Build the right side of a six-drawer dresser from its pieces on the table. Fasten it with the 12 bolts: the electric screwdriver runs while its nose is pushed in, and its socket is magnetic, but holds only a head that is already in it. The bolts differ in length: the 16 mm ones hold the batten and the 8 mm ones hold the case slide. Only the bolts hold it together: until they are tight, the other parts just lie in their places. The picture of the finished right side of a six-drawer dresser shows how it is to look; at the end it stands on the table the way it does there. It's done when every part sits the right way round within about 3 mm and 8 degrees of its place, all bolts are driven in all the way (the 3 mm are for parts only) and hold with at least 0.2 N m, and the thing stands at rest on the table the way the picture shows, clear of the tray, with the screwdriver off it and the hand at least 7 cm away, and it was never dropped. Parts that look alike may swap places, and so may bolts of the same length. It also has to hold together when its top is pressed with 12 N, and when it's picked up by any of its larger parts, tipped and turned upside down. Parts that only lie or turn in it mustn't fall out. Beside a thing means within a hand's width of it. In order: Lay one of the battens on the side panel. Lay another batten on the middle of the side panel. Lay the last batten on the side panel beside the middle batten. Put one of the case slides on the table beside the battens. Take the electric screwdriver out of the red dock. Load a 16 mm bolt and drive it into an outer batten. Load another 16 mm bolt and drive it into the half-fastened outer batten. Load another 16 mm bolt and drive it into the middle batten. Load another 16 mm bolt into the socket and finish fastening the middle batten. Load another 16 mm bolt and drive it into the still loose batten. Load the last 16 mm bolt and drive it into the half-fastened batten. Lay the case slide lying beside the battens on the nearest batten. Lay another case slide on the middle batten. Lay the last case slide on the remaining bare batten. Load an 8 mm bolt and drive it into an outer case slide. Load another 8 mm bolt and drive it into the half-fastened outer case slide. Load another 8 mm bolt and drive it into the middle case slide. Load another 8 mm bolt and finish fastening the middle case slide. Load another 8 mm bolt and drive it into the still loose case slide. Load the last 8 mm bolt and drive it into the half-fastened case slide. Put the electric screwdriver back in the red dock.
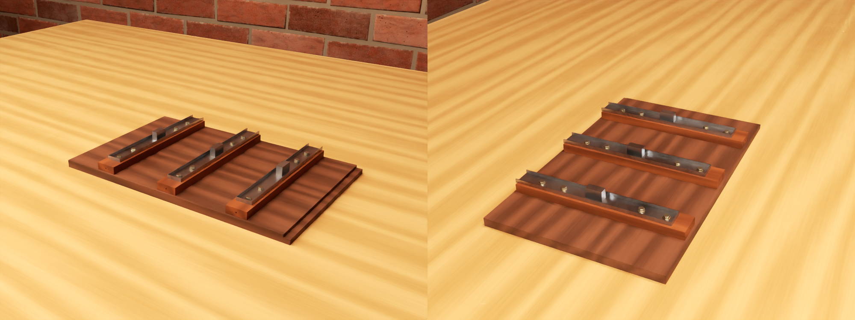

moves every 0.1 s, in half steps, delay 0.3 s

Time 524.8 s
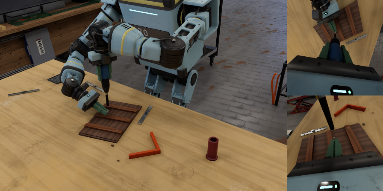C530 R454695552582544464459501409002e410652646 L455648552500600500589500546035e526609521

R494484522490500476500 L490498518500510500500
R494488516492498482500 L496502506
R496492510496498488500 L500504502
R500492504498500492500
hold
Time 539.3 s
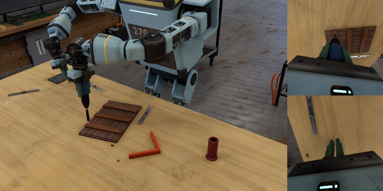C530 R386696649529595487439508421008e396608717 L432664542500600500563500578035e509608532

R445518571512506526500
R459524555510504520500
R473524536506502512500
R488524518504502506500
R496518504
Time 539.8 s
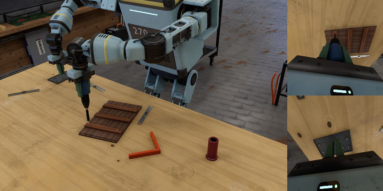C530 R371699670504600498433501426008e399597723 L432664542500600500563500578035e509608532

R500510498
hold
hold
hold
hold
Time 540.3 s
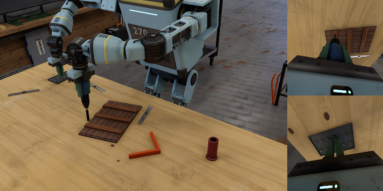C530 R369704673500600501433501426008e399598723 L432664542500600500563500578035e509608532

hold
hold
hold
hold
hold
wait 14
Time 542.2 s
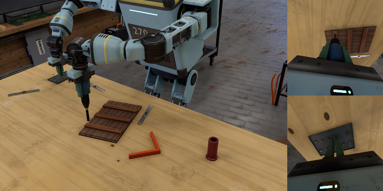C530 R369703673500600501433501426008e399598723 L432664542500600500563500578035e509608532

hold
hold
hold
hold
hold
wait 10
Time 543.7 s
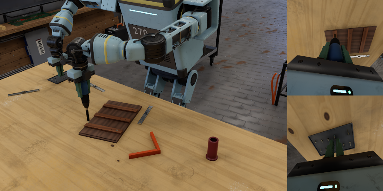C530 R369703673500600501433501426008e399598723 L432664542500600500563500578035e509608532

hold
hold
hold
L504500498
L506502496
L506504496
